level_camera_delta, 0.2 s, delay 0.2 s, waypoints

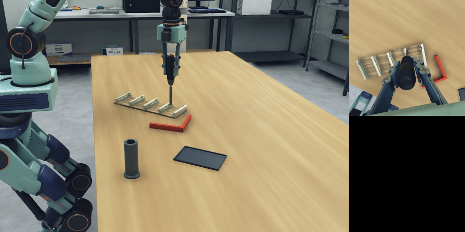R -7 398 1393, 1 100 2, 87 1 -48, 32. Base. Camera 1330, 1 40 92, 100 -2 0

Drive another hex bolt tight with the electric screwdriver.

R500506500501500501468 B500500500
